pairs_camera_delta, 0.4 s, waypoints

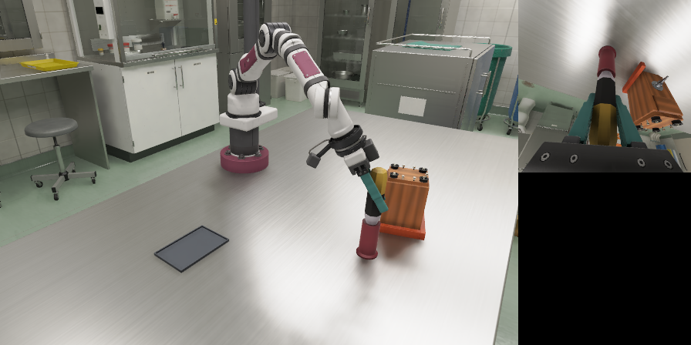R 259 61 784, 52 81 28, 17 -42 89, 33. Camera 530, 0 -90 -43

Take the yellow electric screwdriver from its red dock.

position x=-1 y=-39 z=-18 rotation rx=+0.0 ry=+0.0 rz=+0.1 grip=-33
